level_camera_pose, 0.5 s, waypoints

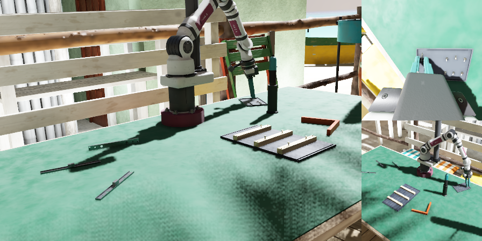R 323 371 1764, 17 98 14, 1 14 -99, 11. Camera 396, -1 26 96, 100 5 0
R581593691517598514501514401011

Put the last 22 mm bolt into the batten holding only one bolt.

R581594691517598514502514401011
